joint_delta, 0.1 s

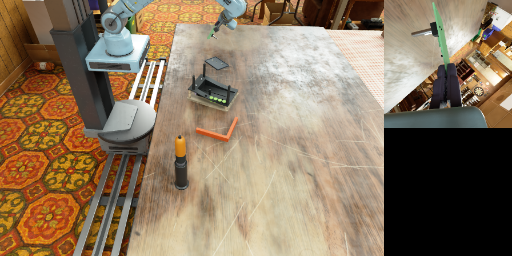R joints 1 50 6 75 0 104 -121, 598 128 885, -45 57 -69, -84 -2 54, 2. Torso joints 430. Base. Camera 580 -1375 1508, -6 72 -69, 100 8 0

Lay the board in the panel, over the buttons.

R533458490608690373524498 T499 B500500500
